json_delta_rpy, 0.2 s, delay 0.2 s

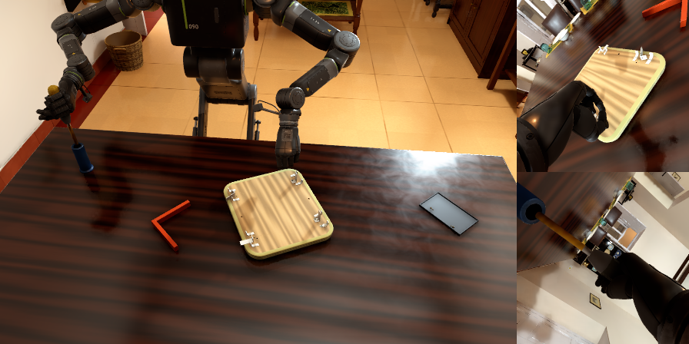R 555 -411 259, 76 -64 -10, 63 77 -9, 0, tips 14 58 117, 22 48 123, 5 40 118, -10 39 73, -22 37 70. L 511 318 73, 0 0 -100, -100 0 0, 0, tips 17 -41 107, 19 -51 108, 7 -44 69, -10 -41 61, -22 -40 55. Base. Camera 1467 351 943, -73 -8 -68, -11 99 -1

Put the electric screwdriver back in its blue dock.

{"right": {"position": {"x": -0.1, "y": 0.0, "z": -1.0}}}
